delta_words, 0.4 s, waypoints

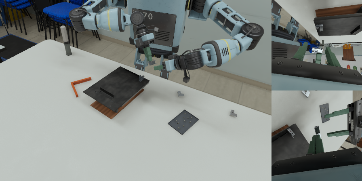R 88 567 879, 32 82 -48, 57 -57 -59, 0. L 144 584 833, -55 59 59, -80 -17 -58, 56. Base. Camera 826, 2 67 74, 100 -3 0

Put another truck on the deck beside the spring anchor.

R left 43 up 17 tipaway 10 cw 18 tipright 7 L right 34 down 27 away 8 tipnear 23 cw 20 tipleft 7 B500500500
